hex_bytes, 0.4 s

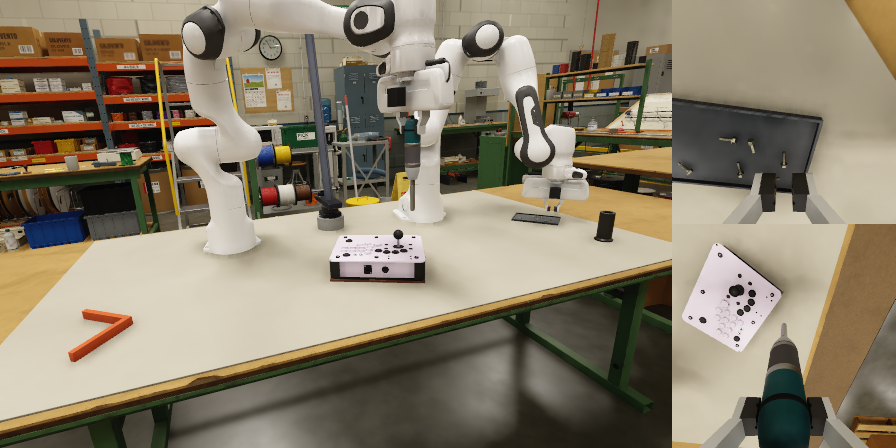R 159 42 811, 0 100 0, 48 -1 -88, 34. L 748 365 1283, 0 100 0, 90 0 -45, 12. Camera 1172, -2 29 96, 100 5 0

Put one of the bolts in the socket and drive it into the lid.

800800800800800800FFF7F880390B800800800DB2
